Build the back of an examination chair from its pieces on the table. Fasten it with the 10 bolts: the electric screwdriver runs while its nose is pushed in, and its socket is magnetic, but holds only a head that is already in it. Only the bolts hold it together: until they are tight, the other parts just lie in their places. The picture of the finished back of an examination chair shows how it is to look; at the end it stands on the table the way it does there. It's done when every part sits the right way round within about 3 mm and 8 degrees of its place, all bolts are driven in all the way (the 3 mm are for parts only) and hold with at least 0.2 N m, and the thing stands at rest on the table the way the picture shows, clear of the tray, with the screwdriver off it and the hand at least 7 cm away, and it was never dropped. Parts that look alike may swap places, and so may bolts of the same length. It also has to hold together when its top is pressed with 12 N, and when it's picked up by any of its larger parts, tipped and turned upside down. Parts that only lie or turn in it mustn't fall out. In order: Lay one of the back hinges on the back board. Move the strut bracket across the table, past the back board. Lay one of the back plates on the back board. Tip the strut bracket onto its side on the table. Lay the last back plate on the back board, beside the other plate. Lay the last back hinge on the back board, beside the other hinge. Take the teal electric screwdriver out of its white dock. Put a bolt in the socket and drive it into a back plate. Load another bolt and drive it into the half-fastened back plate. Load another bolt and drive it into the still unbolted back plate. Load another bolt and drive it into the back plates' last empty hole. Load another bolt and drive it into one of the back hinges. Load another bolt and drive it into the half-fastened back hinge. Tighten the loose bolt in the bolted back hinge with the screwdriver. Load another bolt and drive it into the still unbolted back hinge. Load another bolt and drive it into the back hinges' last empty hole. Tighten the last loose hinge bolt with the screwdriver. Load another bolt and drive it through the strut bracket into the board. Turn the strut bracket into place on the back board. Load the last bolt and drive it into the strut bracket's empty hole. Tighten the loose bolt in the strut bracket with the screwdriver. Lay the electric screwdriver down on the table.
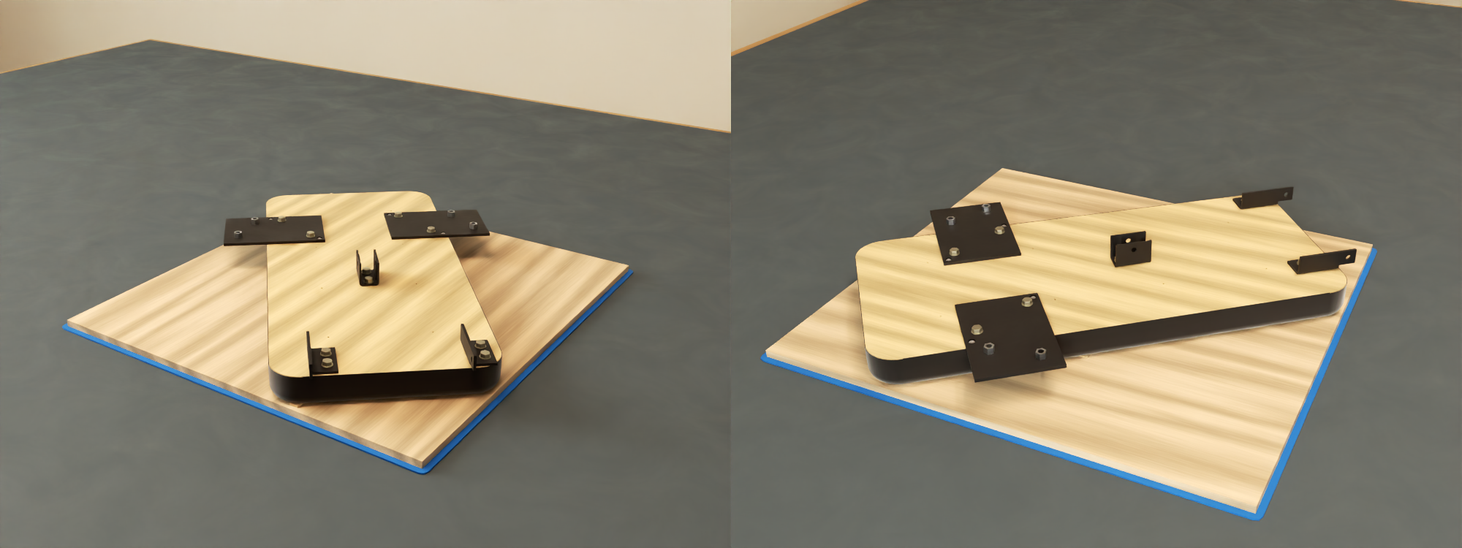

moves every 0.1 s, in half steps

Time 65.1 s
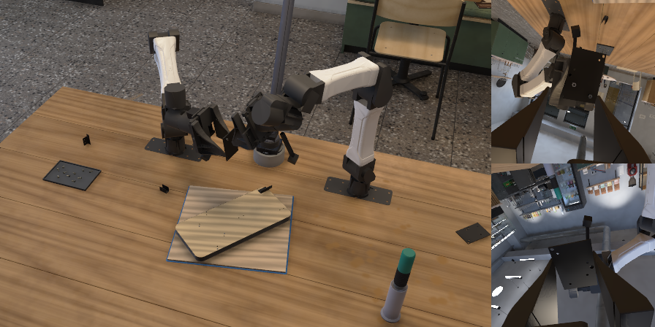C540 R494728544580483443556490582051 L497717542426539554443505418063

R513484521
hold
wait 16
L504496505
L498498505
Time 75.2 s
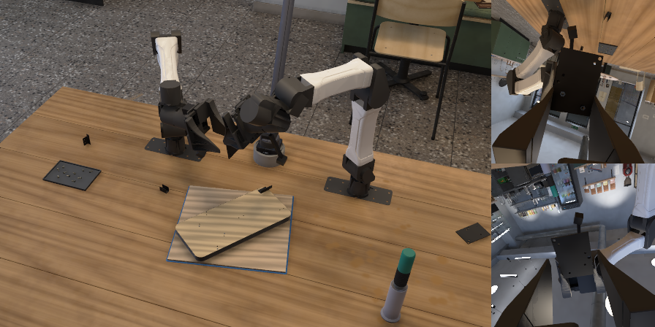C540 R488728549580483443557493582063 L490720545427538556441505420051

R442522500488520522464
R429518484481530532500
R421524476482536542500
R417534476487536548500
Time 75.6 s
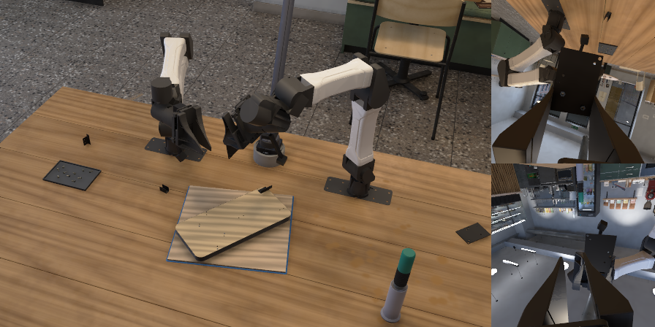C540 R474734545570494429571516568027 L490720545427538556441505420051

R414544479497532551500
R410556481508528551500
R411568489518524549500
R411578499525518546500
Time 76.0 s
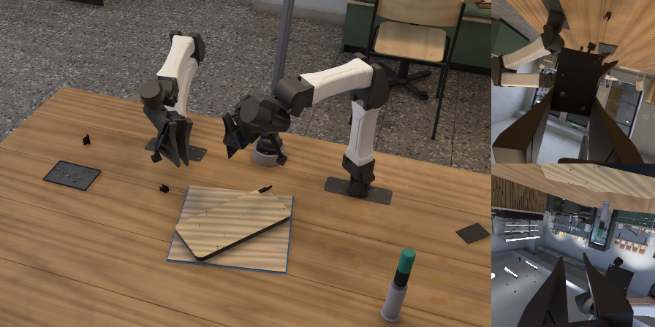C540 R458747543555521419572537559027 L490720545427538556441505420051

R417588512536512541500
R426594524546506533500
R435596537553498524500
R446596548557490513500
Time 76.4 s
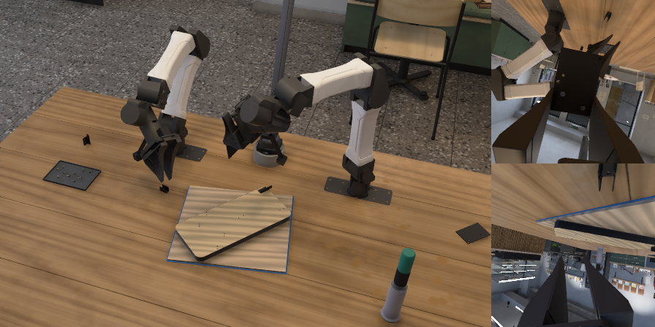C540 R444766548547555431565531569027 L490720545427538556441505420051

R460588555557486503500
R475570555552484494500
R488544544537488491500
R493524526523494493500
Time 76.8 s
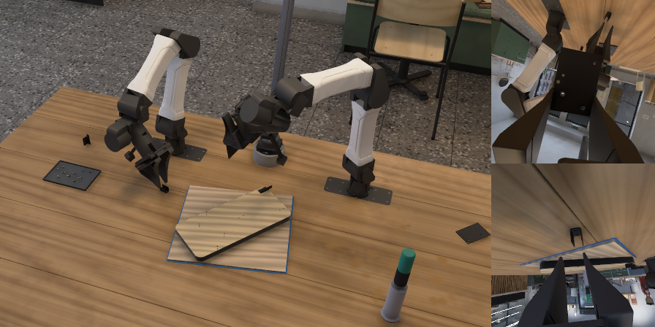C540 R440779558555570455558506581027 L490720545427538556441505420051

R497510514
R496504506506498500500
hold
hold
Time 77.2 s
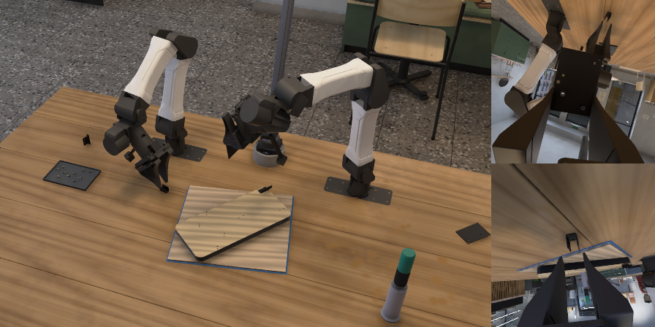C540 R440780559557571458557502582027 L490720545427538556441505420051

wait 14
R496500502
R497508503503500501500
R500518506504502500500
R503530507
R504536509
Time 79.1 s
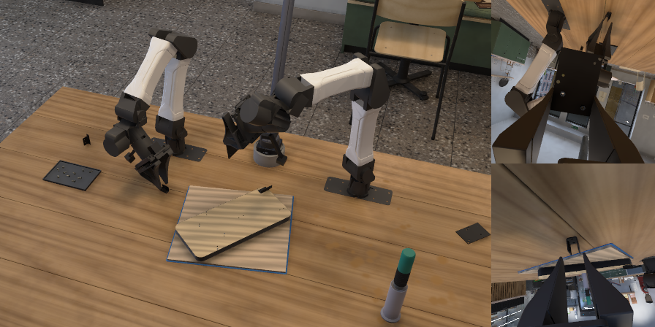C540 R441782559557571458558502582027 L490720545427538556441505420051

R504530509
R502520506
hold
hold
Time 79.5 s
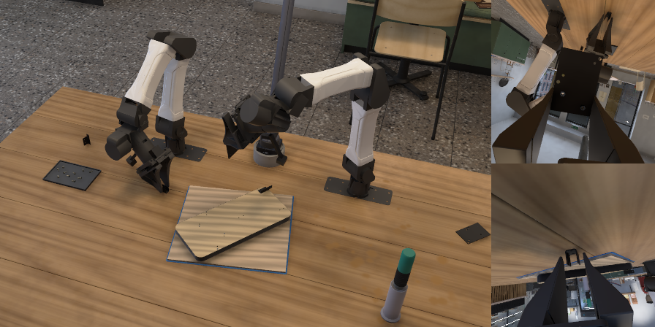C540 R441785559557571458558502582027 L490720545427538556441505420051

L500498504
L498500501504500498500
L497504493506494493500
L493512483513488484500
L491524471521478472500
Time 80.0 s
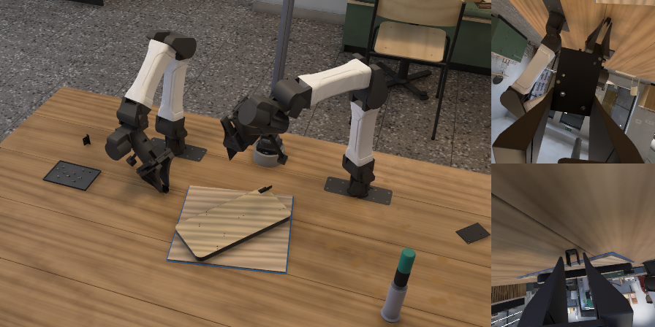C540 R441785559557571458558502582027 L490722543427540555446514417051

L490532461529468460500
L493538455537460453500
L490538454540456449500
L490540454542452448500
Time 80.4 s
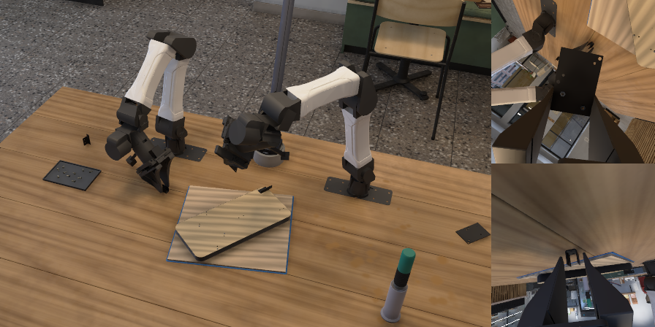C540 R441785559557571458558502582027 L488730536428552547479548415051

L492538454540452449500
L494540453540450449500
L494542453540450449500
L492546454539448452500
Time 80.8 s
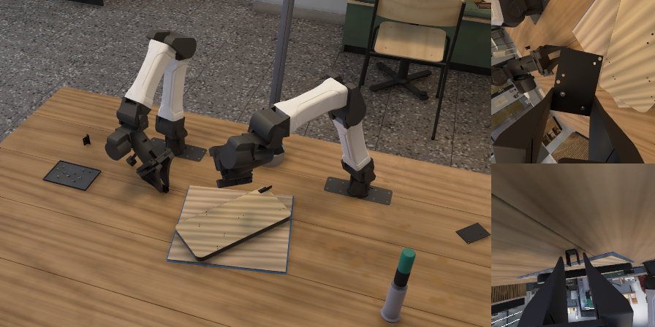C540 R441785559557571458558502582027 L487738527434564539525568431051

L492548454539446452500
L494548453537446453500
L496546452537446453500
L496546452535444453500
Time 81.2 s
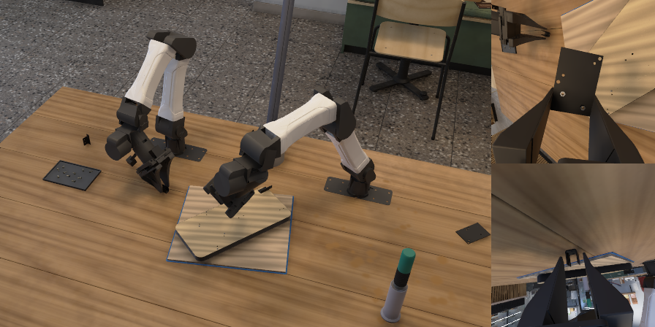C540 R441785559557571458558502582027 L486748518443575533566566465051

L496550452533442454500
L497556451533442454500
L501560450531442455500
L507562449529442454500
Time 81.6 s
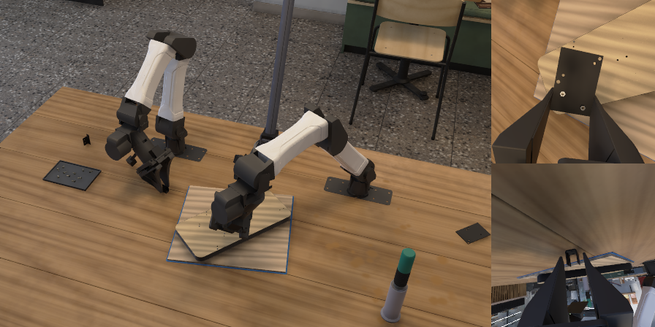C540 R441785559557571458558502582027 L486759509455584529589545507051

L510560451527442455500
L509560449526442457500
L510558451523446460500
L509552459519456466500
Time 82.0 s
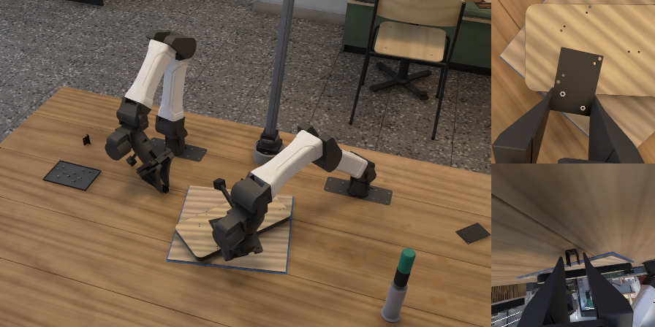C540 R441785559557571458558502582027 L487770499469591529588516545051

L508544473514468475500
L505540487509480485500
L505538496505490491500
L504538500
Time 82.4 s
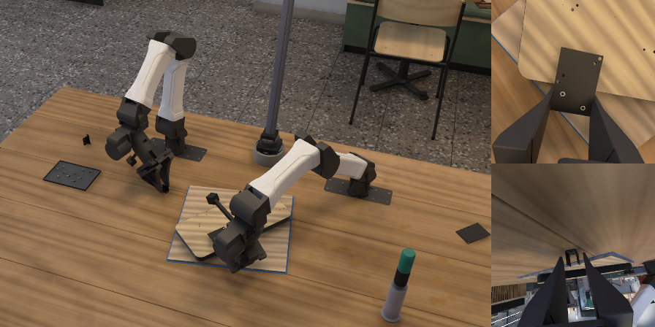C540 R441785559557571458558502582027 L488776497473592529583508555051

L505534502
L504528500
L504520498
L500512500
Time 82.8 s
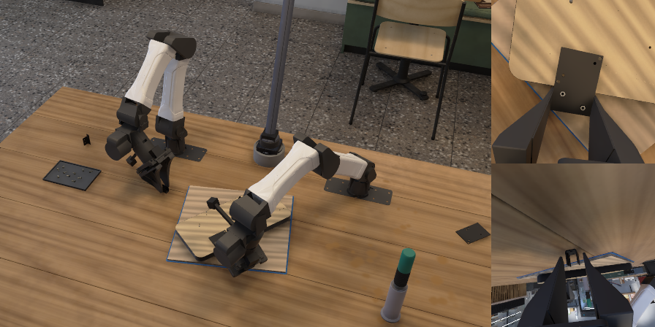C540 R441785559557571458558502582027 L488780498473592529583506555051

hold
hold
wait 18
R500508504504500500481 L498498496500496500500
L495480493494494500500
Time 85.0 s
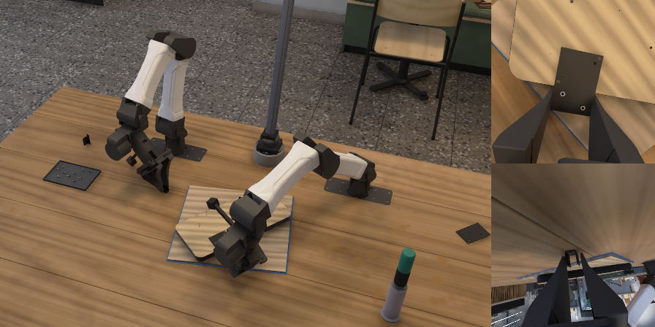C540 R441786559557571459558501582013 L488780498473592529583506556051

R500506504503500501500 L493472492492494501500
hold
hold
hold
L493472494
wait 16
L494486496497498503500
L496504500503500501500
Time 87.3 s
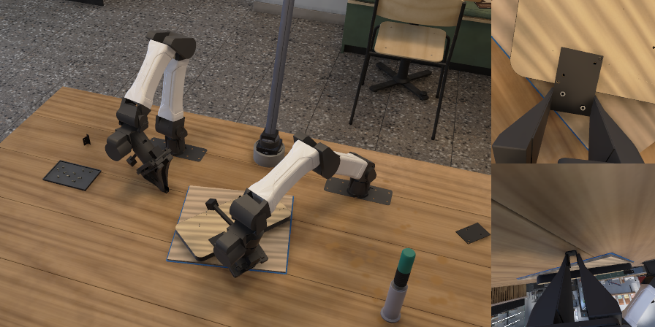C540 R441786559557571459558501582013 L488780497475593528582505557051

L496514502504500498500
L496514502504500498500
L499514498
L496514502
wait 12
L498516501
L497516503504500498500
L498518505
hold
hold
L499518503
hold
hold
hold
hold
hold
hold
hold
hold
hold
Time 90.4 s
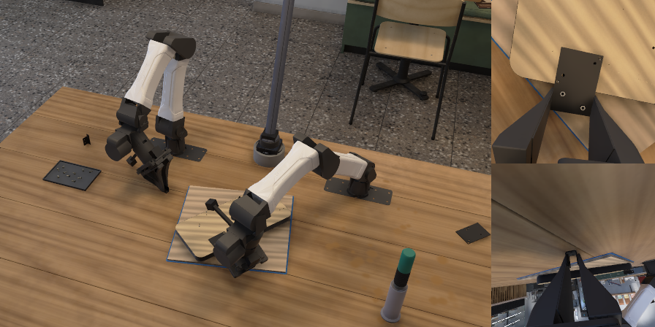C540 R441786559557571459558501582013 L488780497475592529582505557051

L499518503504500498514
L499518503504500498510
L497516503
hold
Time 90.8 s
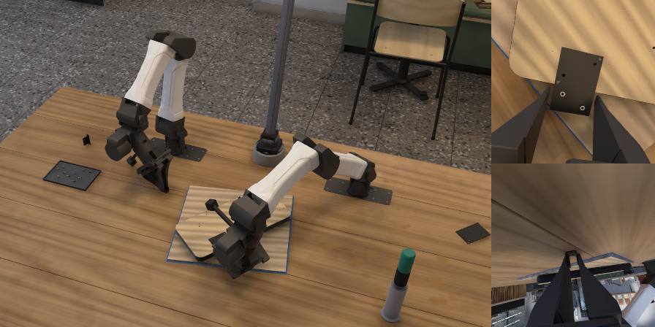C540 R441786559557571459558501582013 L488780497475592529582504557061

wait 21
R499494503 L498494501502500499500
R496474500501502502500 L500464500499500503505
R494464500506506500500 L502444495495502504500
R493466503516514496500 L510436492491504506497
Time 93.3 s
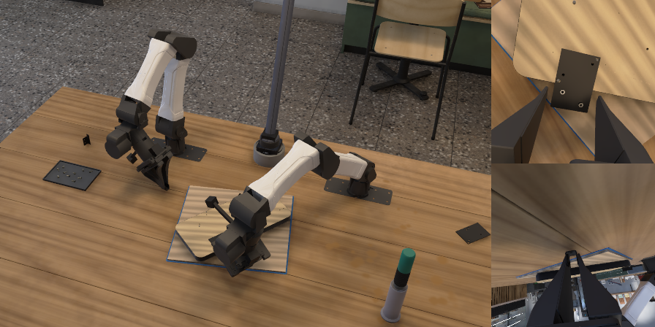C540 R441783560557571459559498581013 L489777497475592529582504557066

R496478510530526490500 L524428479484506509500
R496492517543538483500 L547428468477510514500
R497500519553546481500 L572422460472516516500
R499500520556550479500 L592422460466520516500
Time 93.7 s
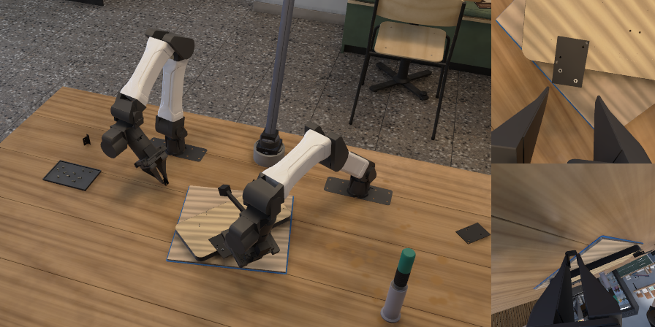C540 R441781563557575465574472561013 L497765492470593520585516550063

R498498516557552481500 L602428463462520513500
R499496513558552483500 L607434467461522510500
R500492511559552485500 L610440468462522507500
R502490510559554485500 L612446472460522503500
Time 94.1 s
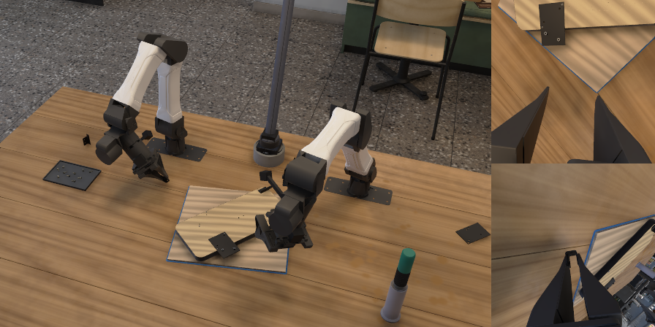C540 R442780565556579475583447517013 L517753485465594503589532531063

R500492506557554487500 L612454478461522501500
R501492502558554489500 L612458483462522498500
R499492498559554491500 L609466486463520494500
R498494496557554492500 L607474487464520491500
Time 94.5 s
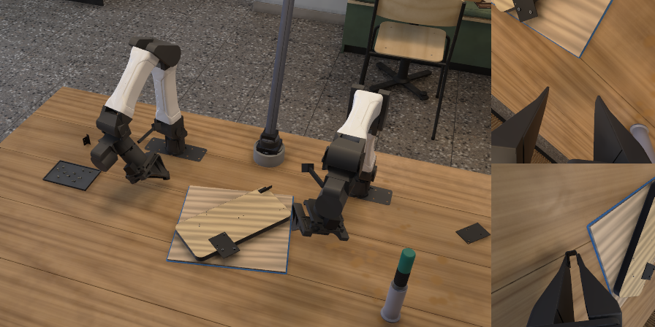C540 R442779566555582486575444465013 L539746481466593486593536510063

R497496493558554494500 L607482491467520488500
R494496491559554496500 L605486494470520484500
R493500488559554497500 L605492498471520482500
R492502486558554500500 L606494500473520481500
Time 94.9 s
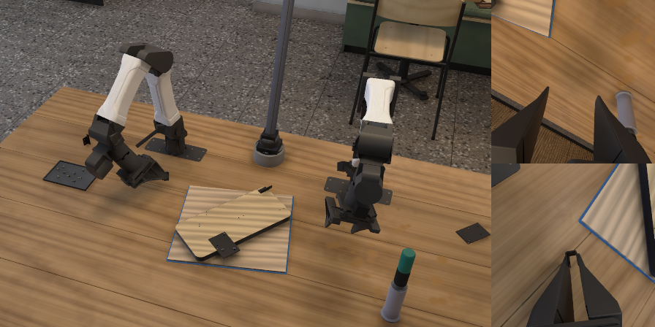C540 R442779564555583497552463423013 L560744480472592473596526491063

R491506484555550502500 L604498505476520479500
R492506486553546502500 L600500507478518477500
R491510489544538502500 L599504509481518475500
R491510493529528503500 L597506510483518474500
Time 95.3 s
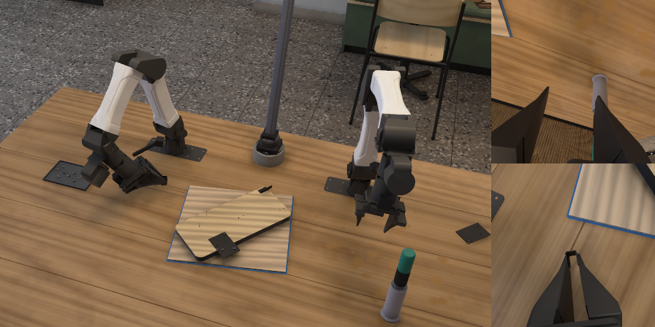C540 R441780560555583508524493403013 L579745482481592464596510475063

R495514498518516501500 L596508513487518473500
R498522501 L595512515489518472500
R499528503506502500500 L594514518493520473500
R498528505 L592514519496520474500
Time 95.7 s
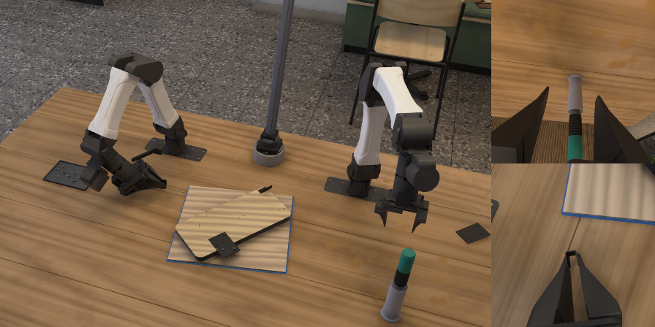C540 R441783560555583509518499402013 L598747484492592461592492463063

R499522507 L591514521498518473500
R500518506 L588518525499518472500
L589522527505520474500
R500510504 L589524527507520475500
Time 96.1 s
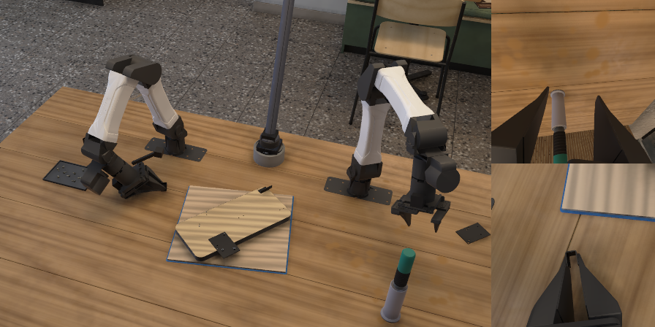C540 R441785560555583510518500402013 L615752489503593463584478450063

L587528529511520478500
L583536533513520479500
L582542536517520482500
L580546537519520484500
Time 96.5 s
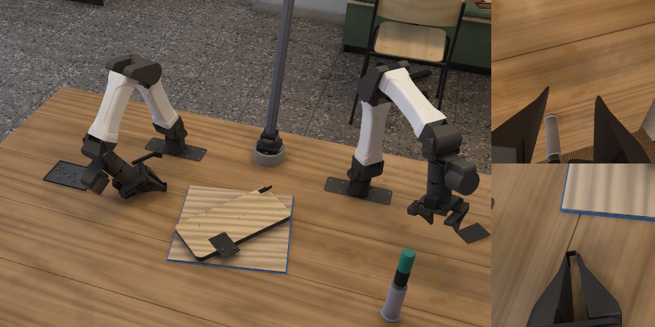C540 R441785560555583510518500402013 L631757495511594469572471437063

L577548540521522487500
L575550545523522488500
L572552549524522490500
L566556551524522495500
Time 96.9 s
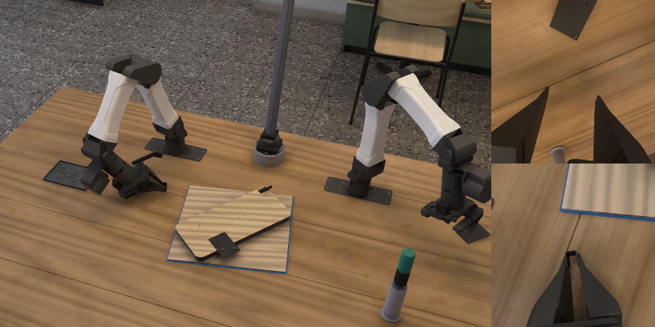C540 R441785560555583510518500402013 L646765503515597480559475424063

L563560554524524496500
L559564556526524500500
L550562553522522502500
L539554547519518505500
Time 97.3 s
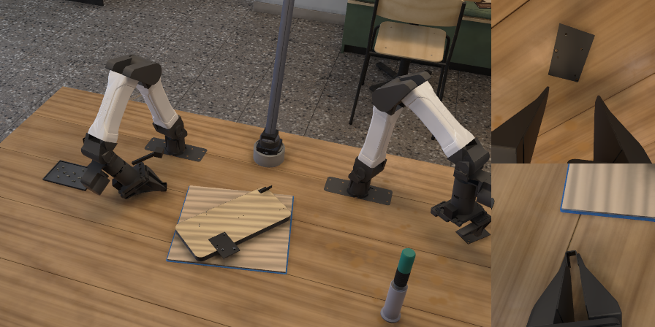C540 R441785560555583510518500402013 L657775513514599492546487412063

L526542537515514505500
L516528524510508503500
L509516511507504501500
L505512507504502500500
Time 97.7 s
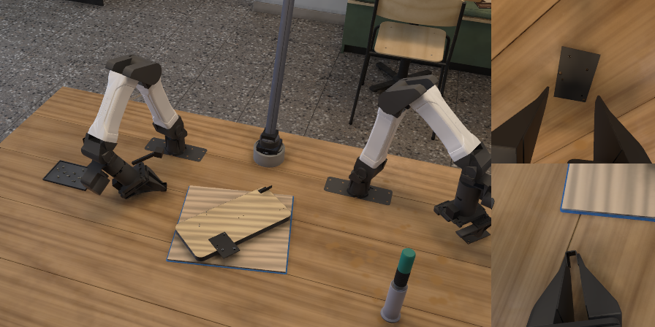C540 R441785560555583510518500402013 L661780517512599498541493409063

hold
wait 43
R502508504 L502508504
R502508506506500498500 L502512504
R503510507507500495500 L502520504502500499500
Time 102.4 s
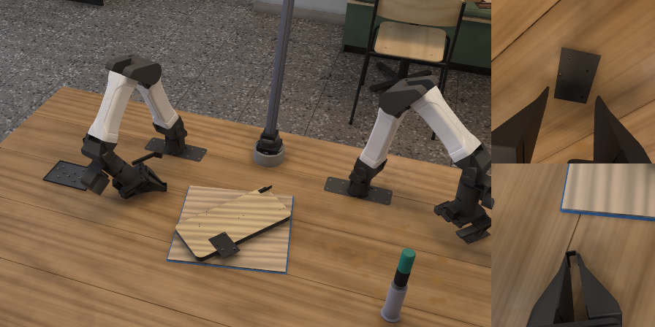C540 R441786560556582510517500402013 L661780517512599498540493409063

R505510507509500494500 L502528506501500497500
R504508505 L502534506500500496500
L500536504500502496500
L502532504
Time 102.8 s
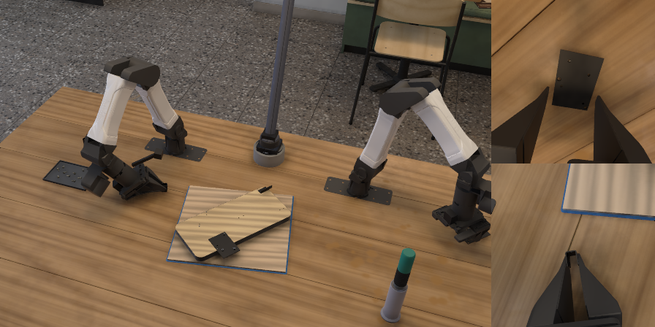C540 R441786560557582512518502402013 L661785517515599496540491409063

L502524504501500497500
L502518504
hold
hold
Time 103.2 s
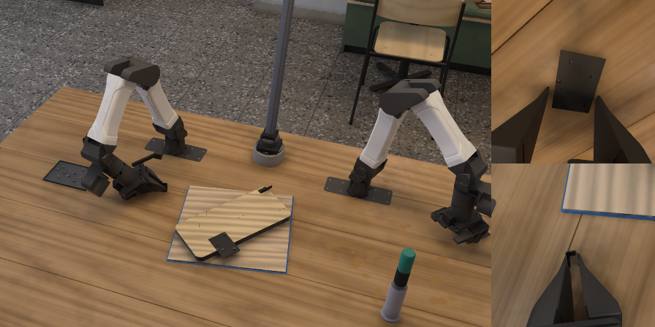C540 R441786560557582512518502402013 L661786517516599497540491409063

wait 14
R502508506505500496515
R502508506505500496508 L501522502
L500524500501500502500
R500510500 L500528500499500503500
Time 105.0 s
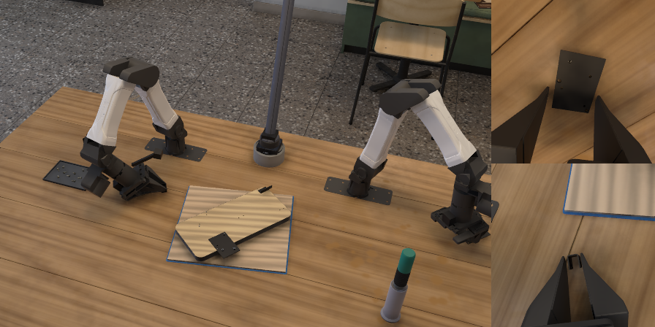C540 R442786561558580513517503402021 L661786517516599497540491409063

L500530500498500501480
hold
hold
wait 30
R499496498 L504508490
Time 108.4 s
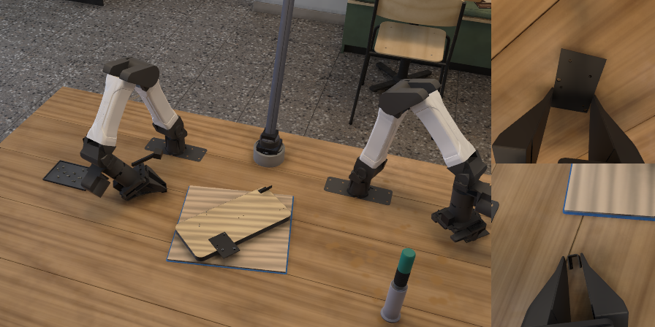C540 R442786561558580513518503402021 L661786518516599498540492409051

R498472496499500503500 L504472488493500499500
R499454492494498502540 L502444478489500494500
R502450488488496503540 L503426464484498487500
R504456483476488504536 L496422441473498481500
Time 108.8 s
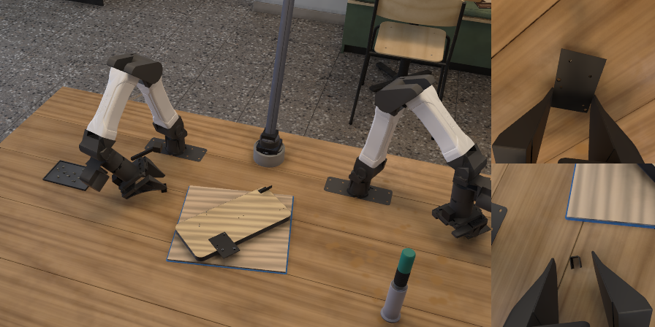C540 R442779560557581511519500402060 L659779515518598494540487409051

R508464477461480505500 L483430421461500479500
R513464469447470509500 L471436408451500481500
R517458463437462510500 L458442407449502486500
R524454462431454511500 L446444410451504490500
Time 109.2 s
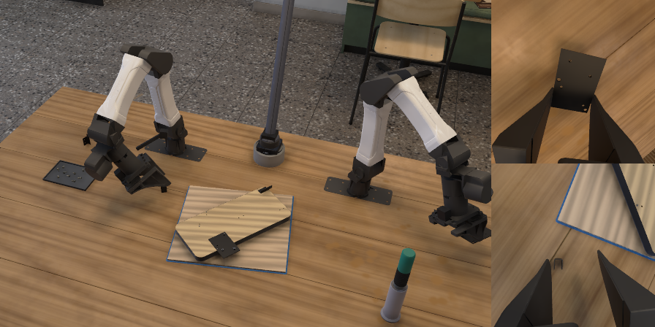C540 R445772555553585495540470414063 L652768498527590466537457417051

R527454465430452509500 L439440413450504494500
R531452464428450510500 L429438415448506500500
R533452465430450509500 L422436420447508502500
R537450470431448511500 L414436427448510506500
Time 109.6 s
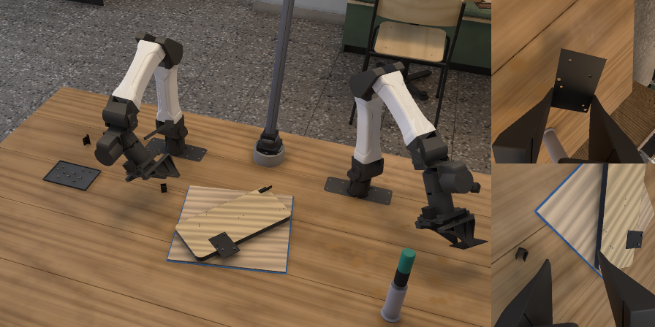C540 R451764549553581474566442453063 L637758483523575438535434434051

R540448475433448510500 L411436430450514510500
R540446477433448510500 L407436436451516513500
R541448479435446509500 L403432442454518514500
R544448482437446509500 L397430449456520518500
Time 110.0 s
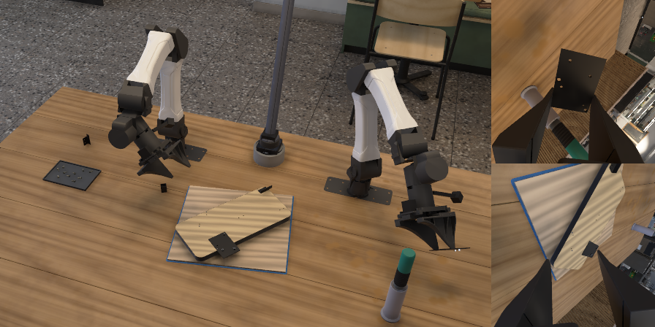C540 R458755545559571462578438506063 L619748471508556417537421451051

R547446483436448507500 L393432455457520522500
R549440482434448507500 L388436464460524525500
R550442486436448507500 L389442472463526526500
R554442489436448507500 L387442483464528528500
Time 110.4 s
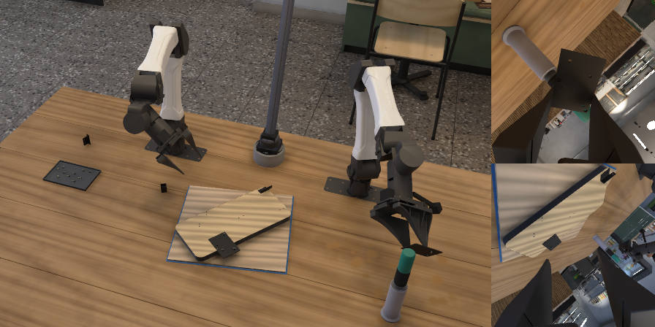C540 R468746543570558458570454554063 L597739465487535407545419462051

R554440489435450505500 L385440493466530529500
R556438490436450502500 L384438502470532532500
R558438494438450502500 L383442511474534532500
R559438497438450502500 L383448520476536531500
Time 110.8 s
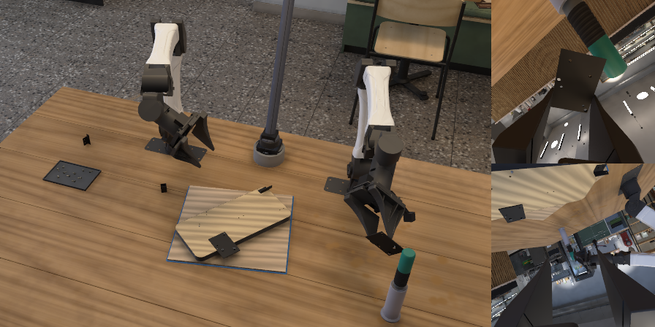C540 R478737541582544464547483586063 L575730466462516409554424464051

R559440502437452500500 L381450527479538532500
R555444503443456497500 L382452535483538533500
R549450504451462496500 L383452541485540532500
R536460505462472496500 L387454551487542531500
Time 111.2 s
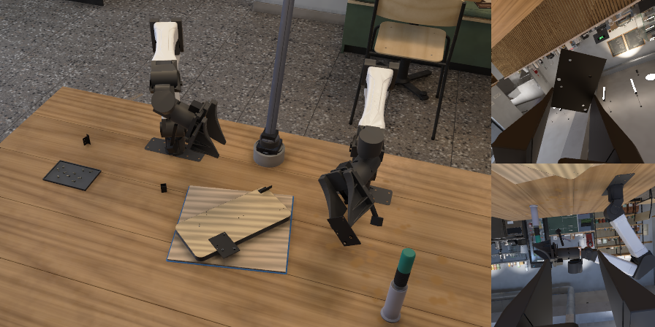C540 R488730542591533474522513597063 L552724472438499421560434454051

R524470505473482498500 L393458561489542531500
R514476503484490498500 L401464569494542528500
L402470572497544529500
L406474577501546528500
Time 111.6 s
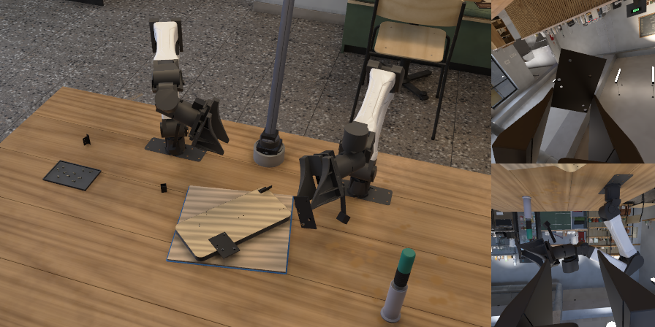C540 R490729542592532477518519597063 L532720485420486441556446437051

L411478584502548525500
L417482588505548524500
L420488591508548520500
L428490594509548518500
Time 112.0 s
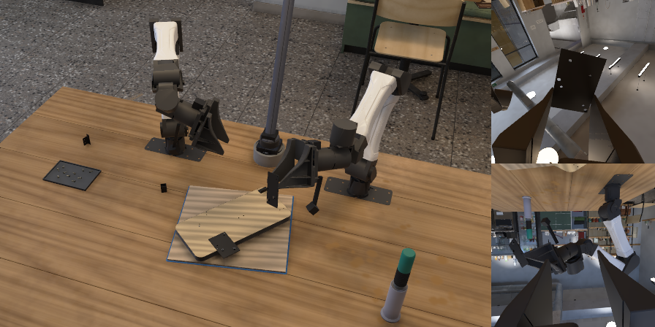C540 R490729542592532477518519597063 L516718501409476467540457419051

L436490602511548517500
L445494604512548514500
L452496604513550512500
L459500605515550511500
